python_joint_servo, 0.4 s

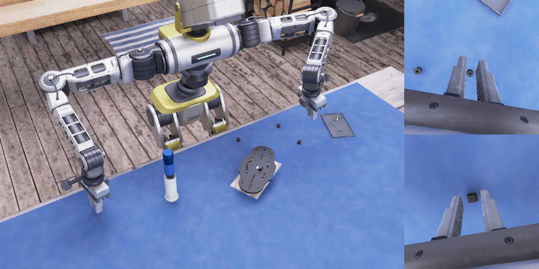R joints 92 98 -114 106 -104 69 88, 300 -525 797, 3 -13 -99, -97 -24 0, 26. L joints 114 70 -124 125 81 -87 141, 351 338 883, 1 24 -97, 100 -5 0, 15. Torso joints 363. Base. Camera 1171 -601 1854, -65 36 -68, 48 88 0
right.servo_j([1.604, 1.714, -1.982, 1.844, -1.822, 1.204, 1.527])
right.gripper.move(0.026)
left.servo_j([1.989, 1.221, -2.166, 2.177, 1.414, -1.522, 2.456])
left.gripper.move(0.015)
torso.move(0.363)
base.move(0.000, 0.000, 0.000)

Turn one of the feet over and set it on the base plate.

right.servo_j([1.581, 1.593, -2.001, 1.415, -1.212, 1.304, 1.039])
right.gripper.move(0.030)
